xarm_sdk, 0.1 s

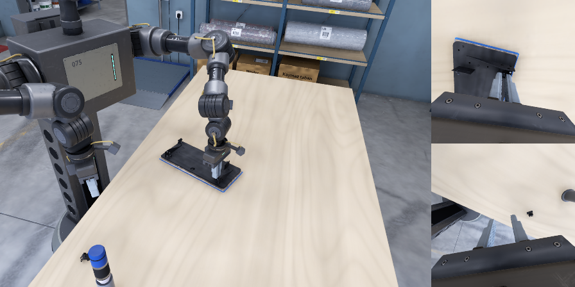R 402 -258 929, 3 6 -100, 86 -51 0, 33. L 577 127 808, 2 2 -100, 1 -100 -2, 8. Base. Camera 1024 -612 1575, -43 69 -59, 82 56 6
right.set_servo_cartesian([402.2, -258.1, 928.6, -179.8, -3.9, 59.2])
right.set_gripper_position(256)
left.set_servo_cartesian([576.6, 126.7, 808.0, -179.0, -1.2, 0.7])
left.set_gripper_position(62)
base.move(0.0, 0.0, 0.0)

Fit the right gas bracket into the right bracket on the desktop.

right.set_servo_cartesian([399.8, -268.2, 930.4, -179.9, -0.4, 59.2])
left.set_servo_cartesian([576.7, 126.7, 801.8, -179.0, -1.2, 0.7])
left.set_gripper_position(3)
